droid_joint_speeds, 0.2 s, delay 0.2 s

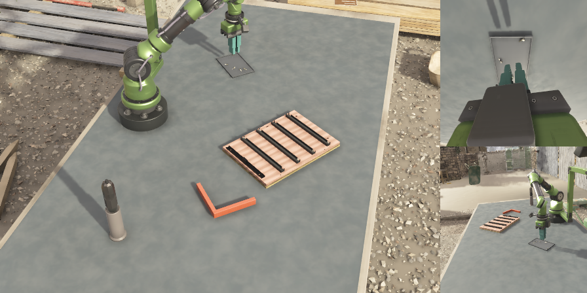R joints -26 48 54 94 -63 72 -70, 212 406 63, 0 -1 -100, 61 79 -1, 11. Camera 716 -1380 1203, -23 71 -66, 96 29 -2

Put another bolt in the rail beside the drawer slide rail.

[0.26, 0.02, 0.24, 0.22, -0.17, 0.01, -1.27, 0.88]
